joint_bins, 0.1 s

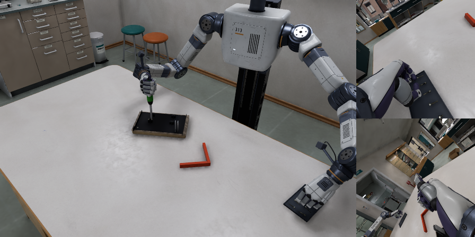R joints 5 31 13 102 109 -58 24, 526 -246 259, 3 100 3, 100 -3 3, 0, tips 54 100 78, 22 33 62, 5 30 66, -11 33 72, -28 43 76. L joints 49 49 -45 49 98 -60 -41, 634 439 38, -10 -22 -97, -91 41 0, 1, tips 17 -35 107, 19 -58 108, 7 -43 74, -10 -40 66, -21 -39 59. Torso joints 681. Base. Camera 1403 373 856, -69 -41 -59, -51 86 0

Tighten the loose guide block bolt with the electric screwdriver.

127 127 128 127 129 127 126 0 128 128 128 128 128 128 128 128 128 128 128 128 128 128 128 128 128 128 128 128 128 128 3 128 128 128 128 128 128 128 128 128 128 128 128 128 128 128 128 128 128 128
